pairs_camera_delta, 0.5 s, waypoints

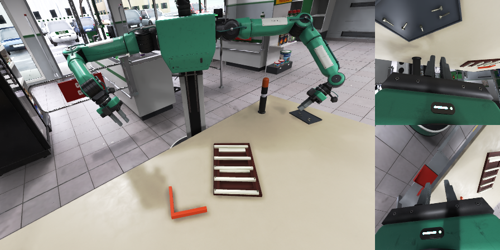R -322 -16 915, 51 72 48, 86 -43 -27, 33. L 652 -98 1050, -60 65 46, -26 38 -89, 13. Base. Camera 643, -11 -83 -55

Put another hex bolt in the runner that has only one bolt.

R: position x=+0 y=+0 z=+0 rotation rx=+0.0 ry=+0.0 rz=-0.1 | L: position x=+43 y=+18 z=+41 rotation rx=+11.3 ry=-8.2 rz=-4.2 | base forward=+0 left=+0 turn_left=+0.0
